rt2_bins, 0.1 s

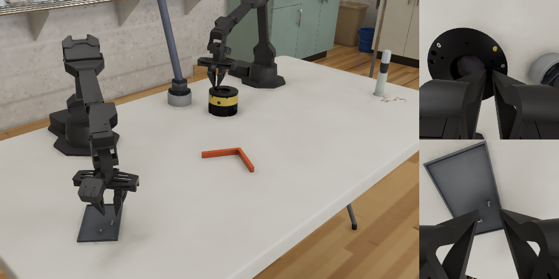R 507 -671 45, 0 0 -100, 79 61 0, 30. L 158 53 103, 0 -1 -100, -90 -44 0, 7. Camera 1310 -1138 703, -63 63 -45, 70 71 2

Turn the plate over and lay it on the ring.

0 128 128 128 128 128 128 139 128 128 128 128 128 128 242
